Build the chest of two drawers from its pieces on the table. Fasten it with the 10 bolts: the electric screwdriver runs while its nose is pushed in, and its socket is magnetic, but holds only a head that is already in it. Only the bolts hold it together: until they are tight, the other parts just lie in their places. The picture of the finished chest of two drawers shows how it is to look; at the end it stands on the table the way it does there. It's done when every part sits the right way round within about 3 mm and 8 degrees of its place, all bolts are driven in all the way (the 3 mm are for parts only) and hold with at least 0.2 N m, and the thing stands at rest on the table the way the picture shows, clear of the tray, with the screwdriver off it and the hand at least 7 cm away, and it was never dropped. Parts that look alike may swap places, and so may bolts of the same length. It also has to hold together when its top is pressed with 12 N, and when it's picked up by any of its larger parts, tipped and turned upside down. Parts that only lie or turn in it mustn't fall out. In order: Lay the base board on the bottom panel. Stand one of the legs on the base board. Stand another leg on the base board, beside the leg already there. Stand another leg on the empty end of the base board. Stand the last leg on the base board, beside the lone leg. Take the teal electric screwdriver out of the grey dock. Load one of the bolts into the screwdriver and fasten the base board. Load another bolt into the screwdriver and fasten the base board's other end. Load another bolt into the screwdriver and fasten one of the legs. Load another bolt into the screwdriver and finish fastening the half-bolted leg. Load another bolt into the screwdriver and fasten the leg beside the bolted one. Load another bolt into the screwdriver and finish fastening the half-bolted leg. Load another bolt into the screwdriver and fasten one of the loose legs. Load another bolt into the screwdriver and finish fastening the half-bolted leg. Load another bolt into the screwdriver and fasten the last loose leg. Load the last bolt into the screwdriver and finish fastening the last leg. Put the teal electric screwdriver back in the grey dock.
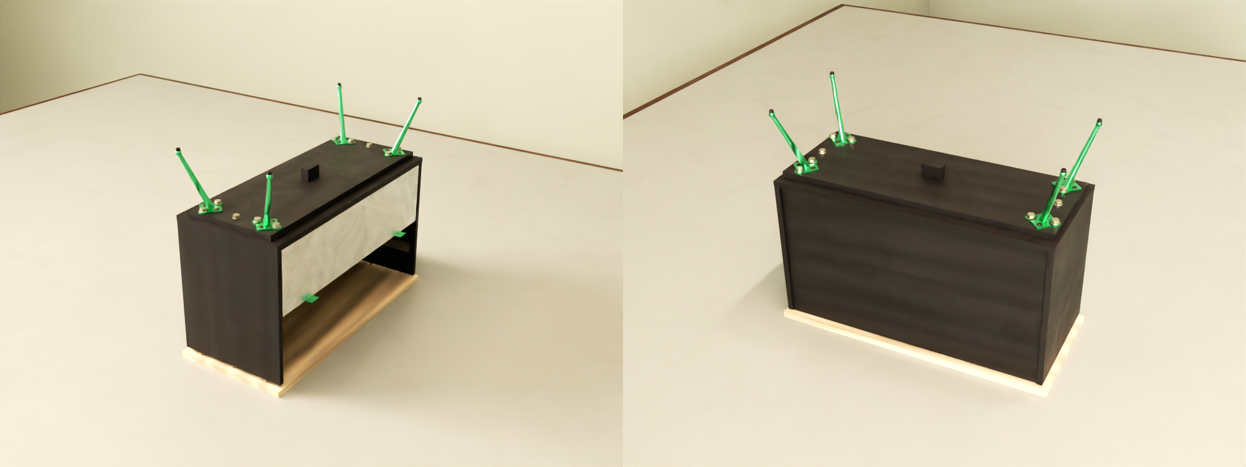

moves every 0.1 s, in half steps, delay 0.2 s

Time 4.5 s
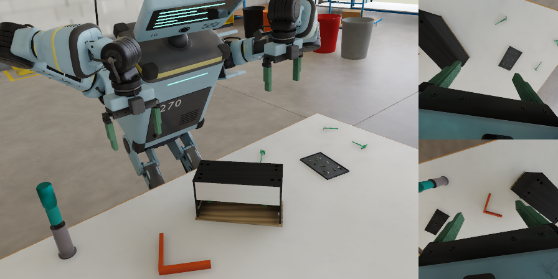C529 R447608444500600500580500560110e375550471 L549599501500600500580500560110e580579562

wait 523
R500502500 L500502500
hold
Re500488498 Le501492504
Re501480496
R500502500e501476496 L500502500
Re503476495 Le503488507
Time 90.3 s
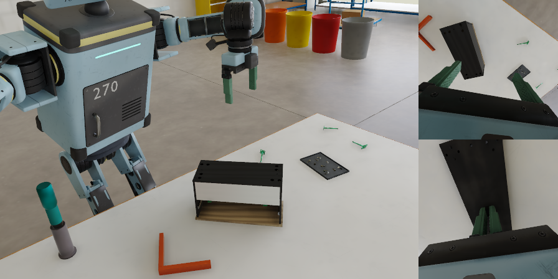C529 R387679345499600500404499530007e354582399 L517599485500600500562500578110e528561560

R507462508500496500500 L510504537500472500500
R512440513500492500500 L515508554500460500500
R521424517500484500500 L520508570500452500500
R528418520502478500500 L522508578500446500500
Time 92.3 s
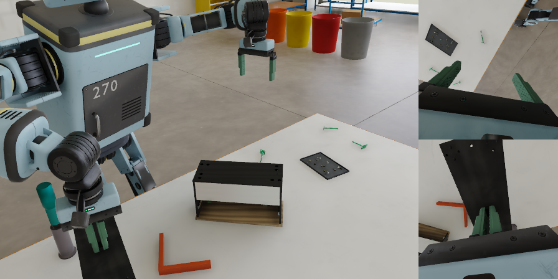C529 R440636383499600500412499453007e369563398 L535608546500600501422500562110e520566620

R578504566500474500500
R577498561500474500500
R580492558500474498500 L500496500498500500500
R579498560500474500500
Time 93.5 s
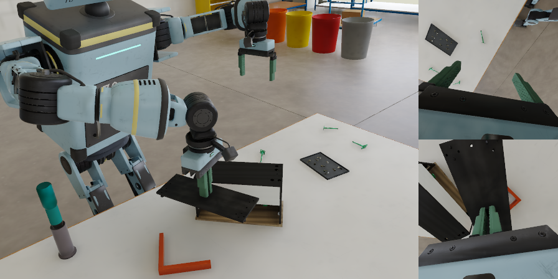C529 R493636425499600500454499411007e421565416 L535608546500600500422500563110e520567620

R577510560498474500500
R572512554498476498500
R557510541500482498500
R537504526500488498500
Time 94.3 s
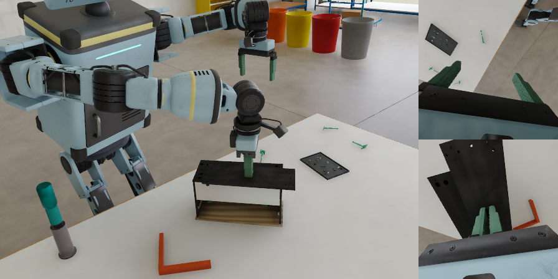C529 R517639444500600500480500402007e441572440 L535608546500600500422500563110e520567620

hold
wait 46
R499500506
R495500515
R490502527
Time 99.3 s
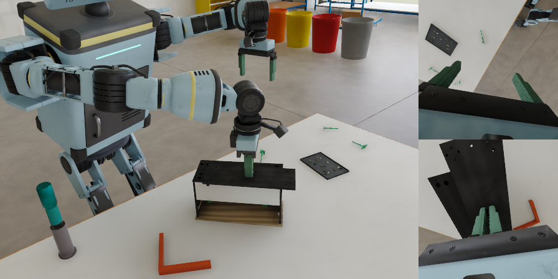C529 R517639444500600500480500402007e441572439 L535608546500600500422500563110e520567620

R486504536
R481506543500498502500
R480506547e497488495
R483508543
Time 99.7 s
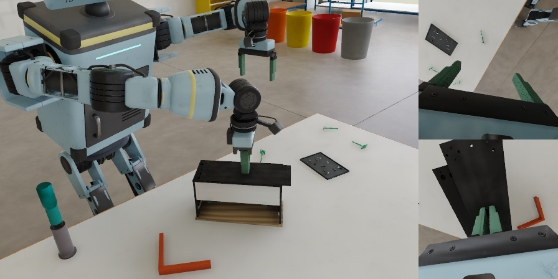C529 R514640451500600499480499402007e440571437 L535608546500600500422500563110e520567620

R487508534
R492508519
hold
R500502502
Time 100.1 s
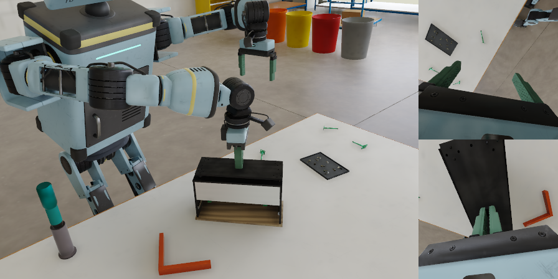C529 R511642458499600499480499402007e440570437 L535608546500600500422500563110e520567620

hold
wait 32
R500502500
R500508500
R500510500
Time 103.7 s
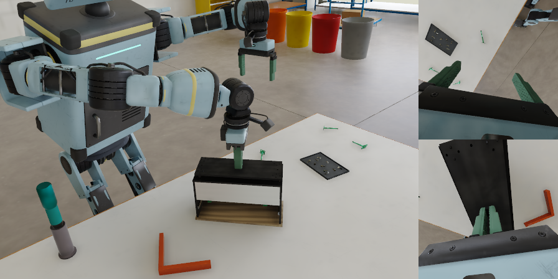C529 R511642459499600499480499402007e440570437 L535608546500600500422500563110e520567620

R500508500
R498506500
R498504502
hold
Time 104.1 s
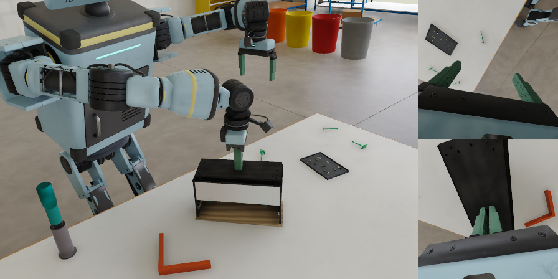C529 R511643459500600499480499402007e440571437 L535608546500600500422500563110e520567620

R500502500
R502502500
hold
hold
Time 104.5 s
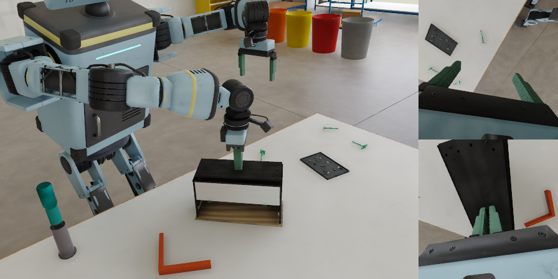C529 R511643459499600499480499402007e440571437 L535608546500600500422500563110e520567620

R498500502
R496502501
R496502499
R498500498
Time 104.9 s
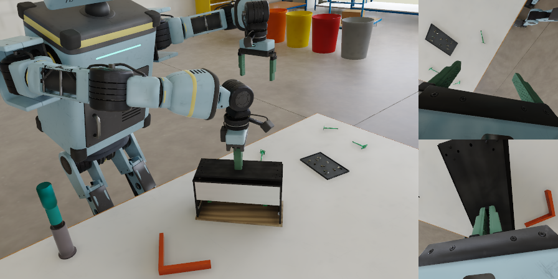C529 R511643459499600500480499402007e440571437 L535608546500600500422500563110e520567620

R503502497
R505502497
R502500500
hold
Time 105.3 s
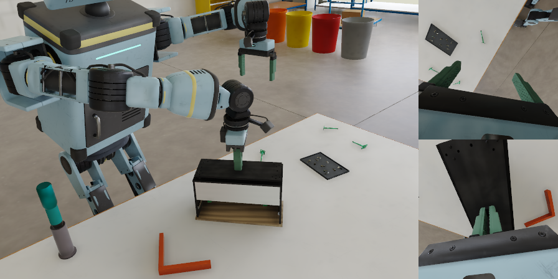C529 R511643459499600500480499402007e440571437 L535608546500600500422500563110e520567620

hold
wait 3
Re495520495
hold
R500500500
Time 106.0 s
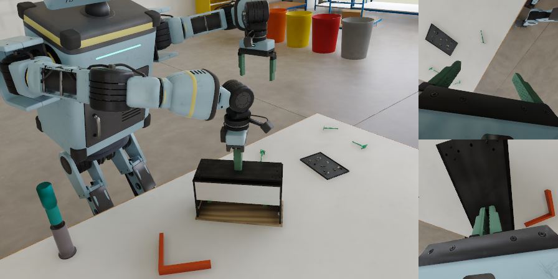C529 R511643459499600500480499402007e440573437 L535607546500600500422500563110e520567620

hold
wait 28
R498502502
hold
R500504500
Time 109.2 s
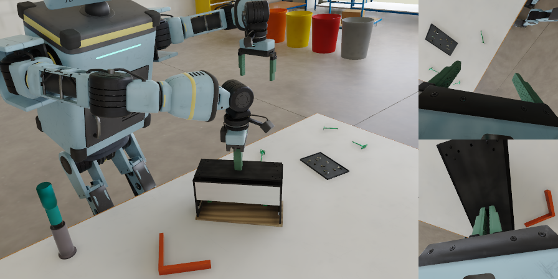C529 R511643459499600499480499402007e439573436 L535608546500600500422500563110e520567620

R504504499
R506502501
hold
R500502502
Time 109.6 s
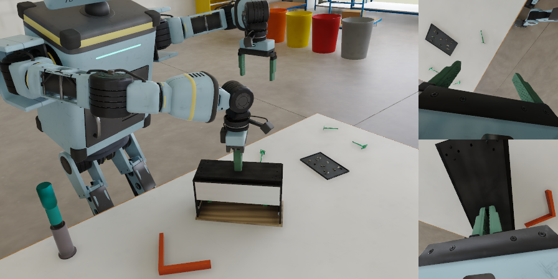C529 R511644459499600499480499402007e440574437 L535608546500600500422500563110e520567620

R497502503
R496502501
R496502499
R498500498
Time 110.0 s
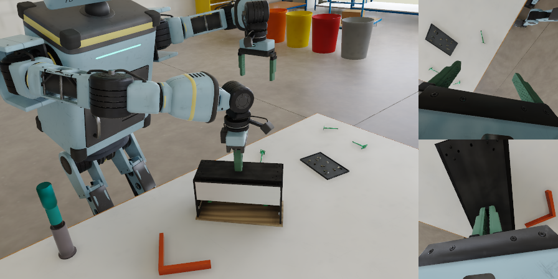C529 R511644459499600499480499402007e439574436 L535608546500600500422500563110e520567620

R502500498500500500500
R502502498
R500502500
hold
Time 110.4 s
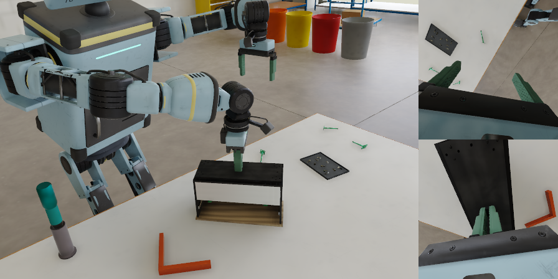C529 R511644459500600500480499402007e439574437 L535608546500600500422500563110e520567620

hold
hold
hold
Re498516500
hold
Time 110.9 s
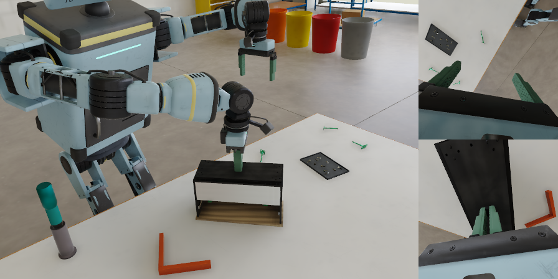C529 R511644459500600499480499402007e439574436 L535608546500600500422500563110e520567620

hold
hold
hold
hold
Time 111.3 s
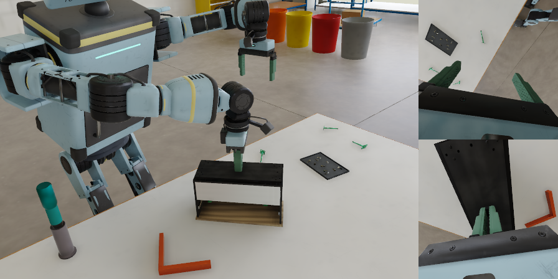C529 R511644459500600499480499402007e439576436 L535607546500600500422500563110e520567620

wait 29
R500502500
R500506500
R500508500
R500510500
R500510498
hold
R500512498
hold
hold
R500510498
hold
hold
hold
hold
hold
Re500512500
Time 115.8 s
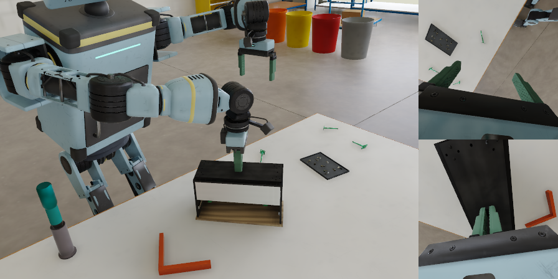C529 R511644459500600500480500402007e439576436 L535608546500600500422500563110e520567620

hold
hold
hold
hold
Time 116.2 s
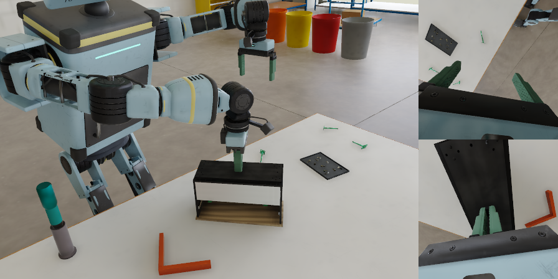C529 R511644459500600500480500402007e439577436 L535607546500600500422500563110e520567620

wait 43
R500510500500500500527
R500506500
R500496500
R498486498
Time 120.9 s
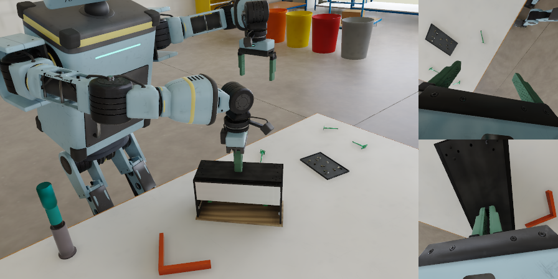C529 R511645459500600500480500402020e439577436 L535608546500600500422500563110e520567620

R498474498
R498460498
R500450498
R500456500
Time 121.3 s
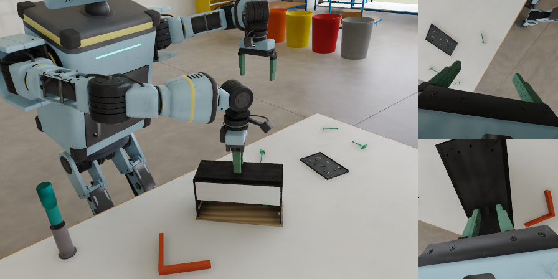C529 R511641458500600500480500402034e438574435 L535607546500600500422500563110e520567620

R500470502
R500484502
hold
hold
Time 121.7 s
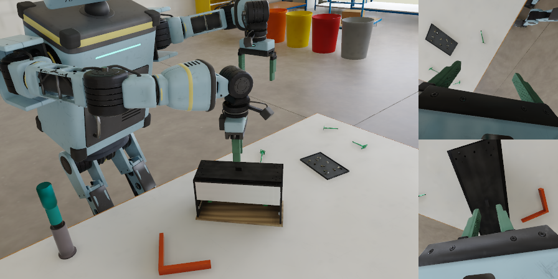C529 R511633458500600500480500402034e438571435 L535607546500600500422500563110e520567620

hold
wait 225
B501498494
B502494480
B504489463
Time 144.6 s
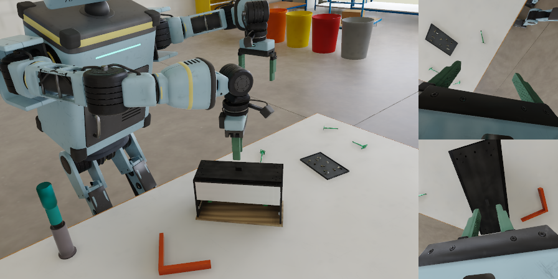C529 R511632458500600500480500402034e438571434 L535608546500600500422500563110e520567619

B505484448
B506481440
B506482440
B505484448
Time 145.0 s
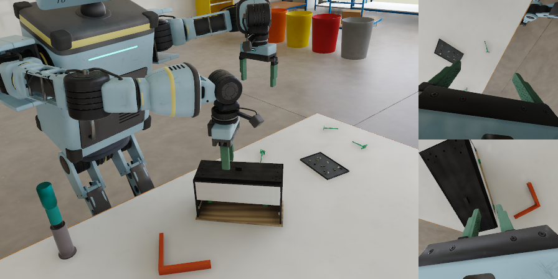C529 R499633440500600500468499405034e420571424 L533608524500600500430500572110e528567595

B504488462
B502494480
hold
hold
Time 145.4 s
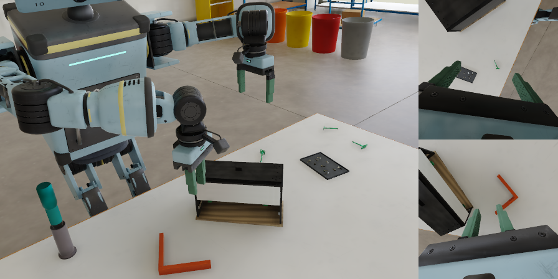C529 R481632420500600500455500411034e404571417 L527607499500600500441500581110e532567574

hold
hold
hold
hold
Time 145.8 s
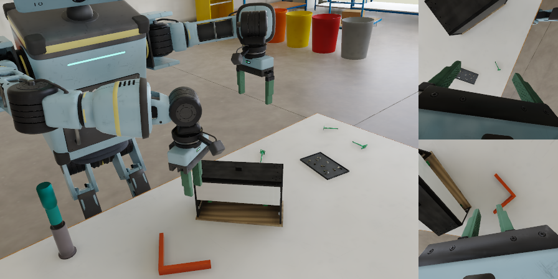C529 R482632421500600500455500411034e405571417 L528608499500600500441500581110e532567575

L500500500
hold
hold
hold
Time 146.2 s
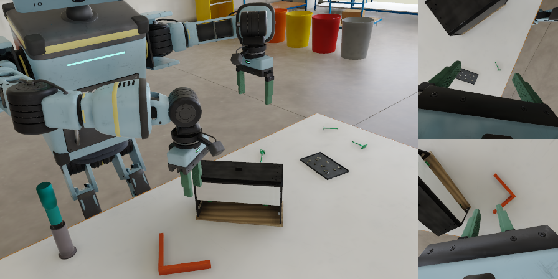C529 R481632421500600500455500411034e405571417 L528608499500600500441500581110e532567574

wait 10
R498500500500500500496
R486504497502496500500
R469508491502490498500
R443514482505484497506
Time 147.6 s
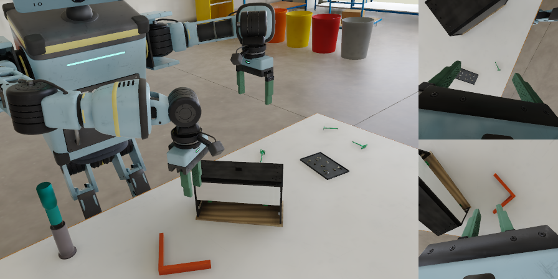C529 R480633421499600500456500410034e404571416 L528608499500600500441500581110e532567574

R420518475507478495500
R409522468509474496500
R405524465509472496500
R405524465509470496500
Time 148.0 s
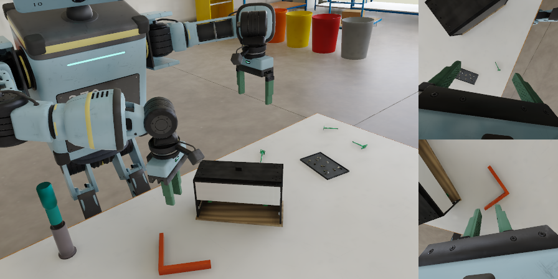C529 R465636415502600505471505405030e387573405 L527607499500600500441500581110e532567574

R405522465509470496500
R405520465509470494500
R406518461509472494500
R406522461508472493500
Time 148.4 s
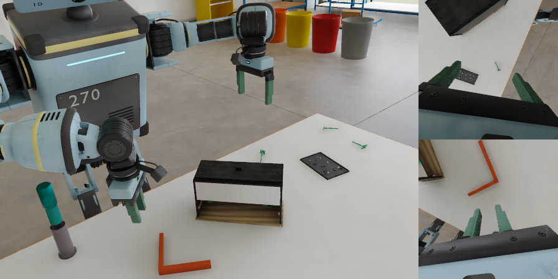C529 R444641408505599512493512401030e365576398 L528608499500600500441500581110e532567574

R408524464508472491500
R405524465508472491500e405506502
R403522465508470491500
R403522467506470491500
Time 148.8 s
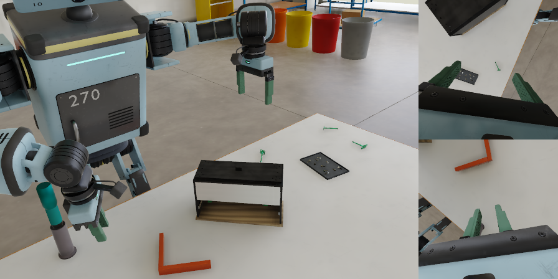C529 R423646400508598519515518403030e344579397 L528608499500600500441500581110e532567574

R402522469506472489500
R404522471506472489500
R406524472506472489500
R406524470506472489500
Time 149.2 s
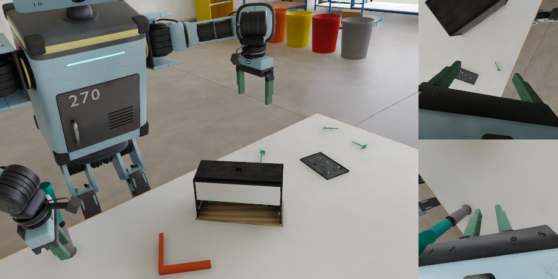C529 R402651393511596526537520409030e324581401 L527607499500600500441500581110e532567574

R404524469506472489500
R404524469505472487500
R404522469505472487500e454494523
R409520468505472487500
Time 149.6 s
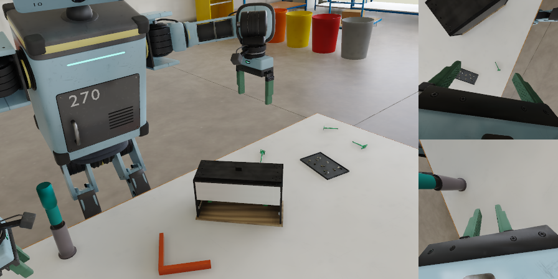C529 R381656386513594532557520420030e311581407 L528608499500600500441500581110e532567574

R411520467505472487500
R409522464505472487500
R406524463503472484500
R403526465503474484500
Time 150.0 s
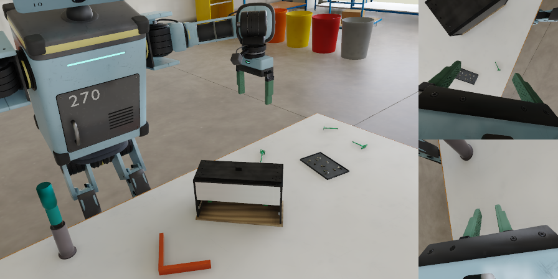C529 R361661379515591539574516435030e305581410 L528607499500600500441500581110e532567574

R400528468503474484500
R402526469503474484500
R408524470503474484500
R427524478503478486500
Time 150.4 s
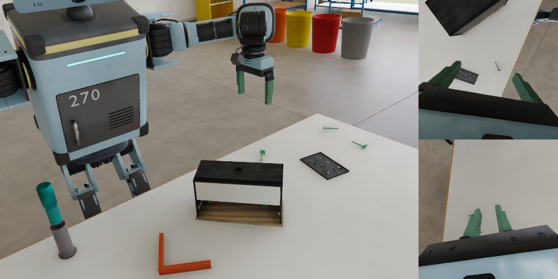C529 R340666372518587545587507451030e304584411 L527607499500600500441500581110e532567574

R446526486502484490500
R470522496501490494500
R489514502
R497508503498498500500
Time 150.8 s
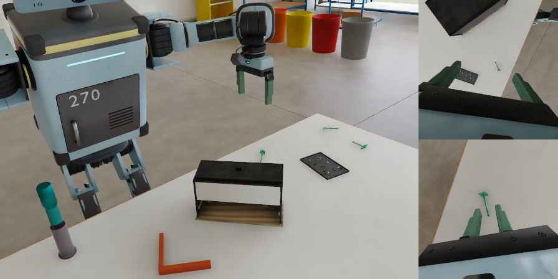C529 R327671369520585549592501462030e309589410 L528608499500600500441500581110e532567574

hold
R500500500
hold
hold
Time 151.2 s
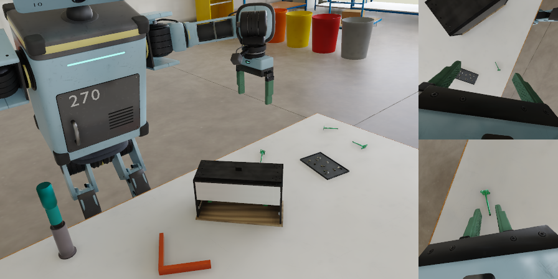C529 R327672369519585549593500463030e308590410 L528608499500600500441500581110e532567574

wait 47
R502504502500500500488
R501508504
R502516509
R501522515
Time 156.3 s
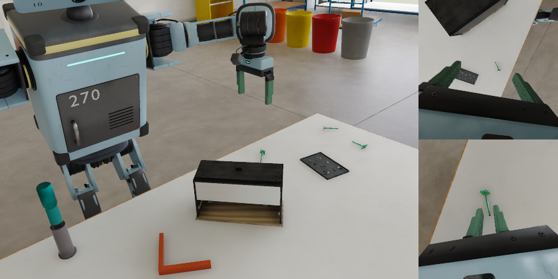C529 R327673370519585549593500463018e308590410 L528608499500600500441500581110e532567574

R502524519
R503524517
R503522513502498500500e504502499
R504516509
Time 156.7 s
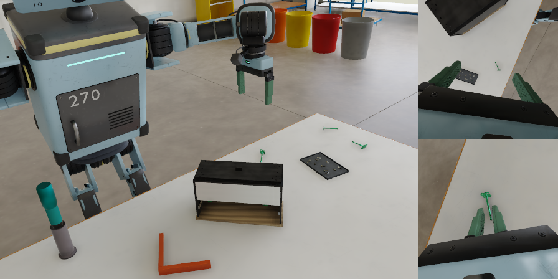C529 R328678373519585549593500463018e307591411 L528607499500600500441500581110e532567574

R505512505500500500500
R503508505
R502506502
hold
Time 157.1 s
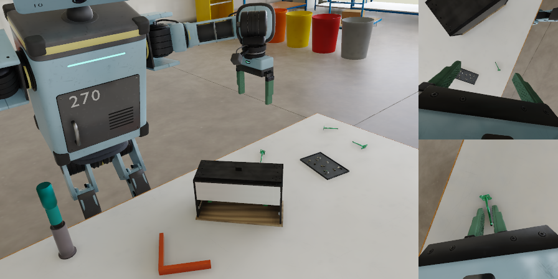C529 R329681375519585550593501463018e308592411 L528607499500600500441500581110e533567574

hold
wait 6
R500502500500500500482
hold
hold
